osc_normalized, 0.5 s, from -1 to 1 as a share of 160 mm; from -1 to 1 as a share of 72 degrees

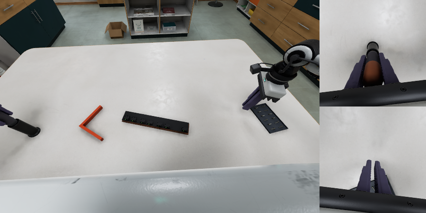R 430 -414 67, 0 1 -100, 93 -37 0, 9. L 379 553 137, 0 0 -100, -100 0 0, 32. Base. Camera 141 -4 522, 56 -3 -83, -5 -100 0

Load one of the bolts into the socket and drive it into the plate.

[0.005, -0.600, -0.033, -0.006, 0.001, 0.450, 0.85, 0.000, 0.000, 0.000, 0.000, 0.000, 0.000, 0.65, 0.000, 0.000, 0.000]
